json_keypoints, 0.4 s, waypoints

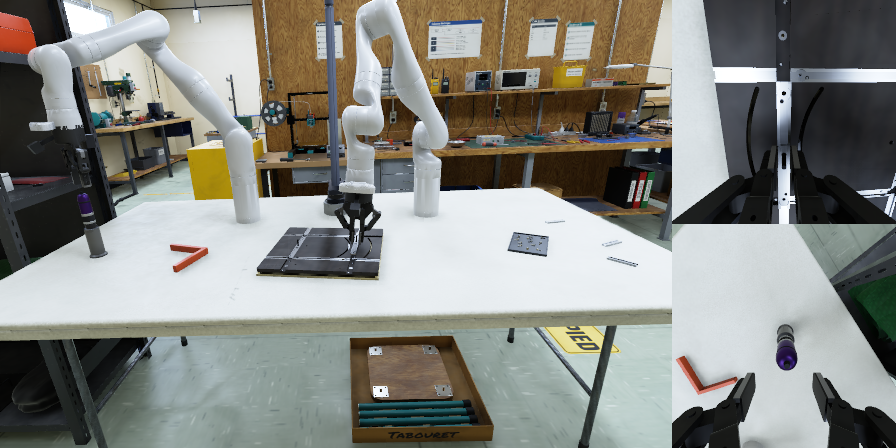R 348 -713 236, 0 0 -100, -62 -79 0, 62. L 402 65 58, -1 -7 -100, -14 -99 7, 13. Camera 1373 41 430, -94 -3 -33, -2 100 -4
{"right": {"points": [348.3, -712.8, 355.8, 373.7, -680.6, 235.8, 323.2, -745.1, 235.8]}, "left": {"points": [403.6, 73.4, 177.8, 399.7, 48.4, 59.3, 404.4, 80.7, 56.9]}}

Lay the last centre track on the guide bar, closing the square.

{"left": {"points": [403.7, 73.1, 175.2, 400.1, 50.4, 56.6, 404.1, 78.0, 54.5]}}
